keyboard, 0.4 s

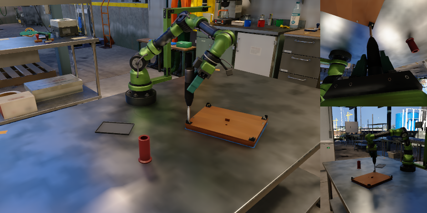R 119 342 964, -53 85 7, -4 6 -100, 39. Camera 534, -1 40 91, 100 2 0

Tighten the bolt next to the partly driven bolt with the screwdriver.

> f3 x9
